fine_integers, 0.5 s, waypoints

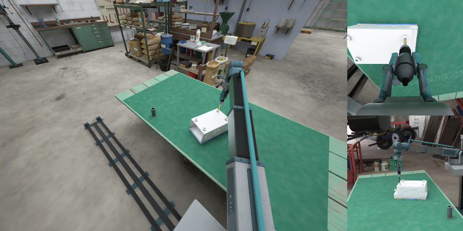R 781 443 283, 1 1 -100, 96 -27 0, 29. Base. Head 44 46. Camera 13 225 811, 50 48 -72, 69 -72 0
78116,44257,28334,-25006,-18938,-180,2947,0,0,0,7624,8016

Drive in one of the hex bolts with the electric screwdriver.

78185,44353,29738,-24939,-18888,-129,0,0,23,0,7616,8018
